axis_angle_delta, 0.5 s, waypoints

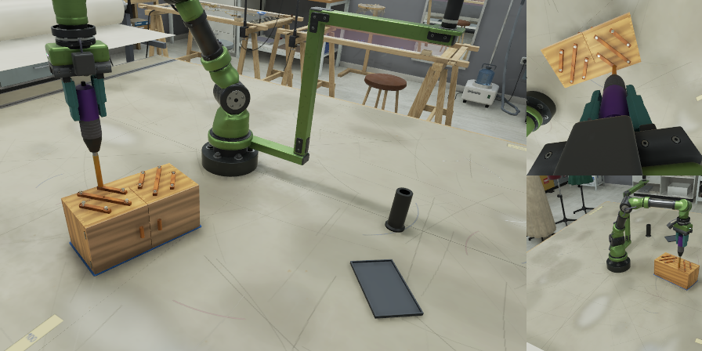R 434 -27 1052, 1 3 -100, 91 -42 0, 37. Camera 879 607 1348, -75 -42 -51, -52 85 6

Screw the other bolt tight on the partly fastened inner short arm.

position: 0.0 0.0 -0.4; rotation: -0.92 0.40 -0.03 0.7; gripper: 2.7
